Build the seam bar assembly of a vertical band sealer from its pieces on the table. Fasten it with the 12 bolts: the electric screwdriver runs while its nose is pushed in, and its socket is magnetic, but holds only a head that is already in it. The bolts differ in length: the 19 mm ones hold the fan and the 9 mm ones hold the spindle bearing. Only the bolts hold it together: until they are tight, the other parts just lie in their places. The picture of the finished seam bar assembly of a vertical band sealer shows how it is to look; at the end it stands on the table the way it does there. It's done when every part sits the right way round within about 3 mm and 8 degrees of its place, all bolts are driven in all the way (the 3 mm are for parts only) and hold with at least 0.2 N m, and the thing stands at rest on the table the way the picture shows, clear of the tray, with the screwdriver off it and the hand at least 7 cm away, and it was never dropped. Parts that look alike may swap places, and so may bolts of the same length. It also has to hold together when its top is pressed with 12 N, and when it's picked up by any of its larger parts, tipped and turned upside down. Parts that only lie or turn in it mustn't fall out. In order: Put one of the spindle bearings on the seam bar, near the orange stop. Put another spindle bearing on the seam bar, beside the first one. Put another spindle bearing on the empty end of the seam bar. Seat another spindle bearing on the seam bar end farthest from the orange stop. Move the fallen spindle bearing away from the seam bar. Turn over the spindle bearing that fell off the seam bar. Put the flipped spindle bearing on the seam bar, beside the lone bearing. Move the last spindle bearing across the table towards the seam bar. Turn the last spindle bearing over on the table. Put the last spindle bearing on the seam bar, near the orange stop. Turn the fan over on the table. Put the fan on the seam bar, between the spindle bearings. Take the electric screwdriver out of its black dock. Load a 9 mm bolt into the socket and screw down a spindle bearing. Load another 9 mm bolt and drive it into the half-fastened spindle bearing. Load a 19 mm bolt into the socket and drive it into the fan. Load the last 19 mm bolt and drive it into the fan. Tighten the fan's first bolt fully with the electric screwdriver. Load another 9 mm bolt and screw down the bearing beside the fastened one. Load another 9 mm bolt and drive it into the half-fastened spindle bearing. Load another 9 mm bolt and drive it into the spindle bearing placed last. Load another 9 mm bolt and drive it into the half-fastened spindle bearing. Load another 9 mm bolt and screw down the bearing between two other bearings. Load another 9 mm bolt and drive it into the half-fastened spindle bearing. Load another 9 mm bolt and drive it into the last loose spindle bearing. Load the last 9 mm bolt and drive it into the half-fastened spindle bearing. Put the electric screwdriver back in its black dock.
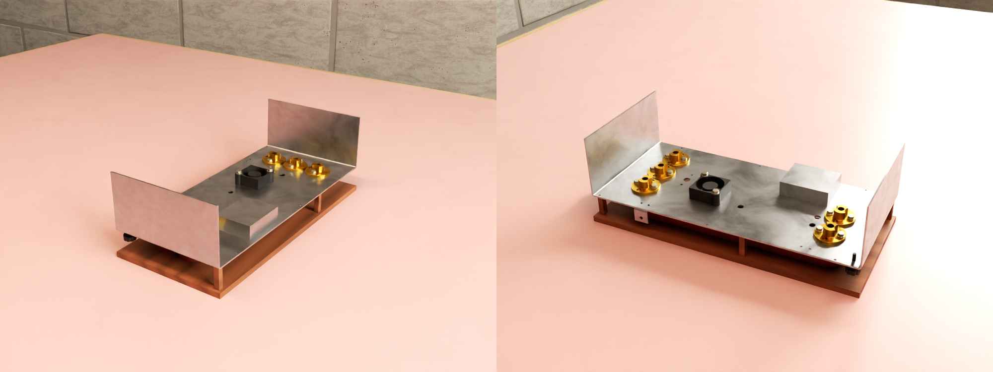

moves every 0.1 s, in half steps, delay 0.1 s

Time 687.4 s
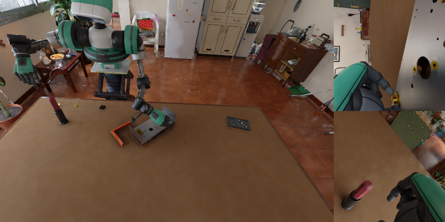C542 R338627423500600500538500408023t515521624i515574625m507544574r490540566l479539559e277611504 L517680414558571540439506579011t515471624i515436626m506456574r490460566l479461559e471661497

hold
hold
hold
hold
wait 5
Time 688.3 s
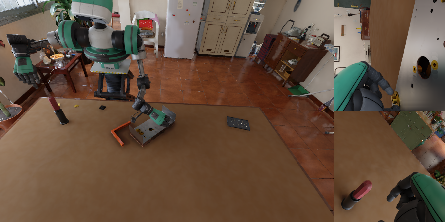C542 R338627423500600500538500408023t515521624i515574625m507544574r490540566l479539559e277611504 L517680414558571540439506579011t515471624i515436626m506456574r490460566l479461559e471661497

hold
hold
hold
hold
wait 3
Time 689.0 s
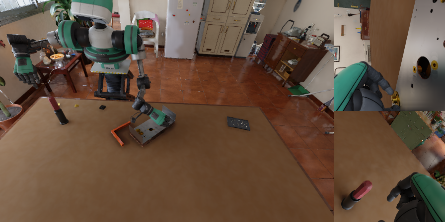C542 R338627423500600500538500408023t515521624i515574625m507544574r490540566l479539559e277611504 L517680414558571540439506579011t515471624i515436626m506456574r490460566l479461559e471661497

hold
hold
hold
hold
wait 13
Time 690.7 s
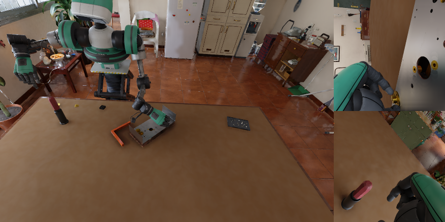C542 R338627423500600500538500408023t515521624i515574625m507544574r490540566l479539559e277611504 L517680414558571540439506579011t515471624i515436626m506456574r490460566l479461559e471661497

hold
hold
hold
hold
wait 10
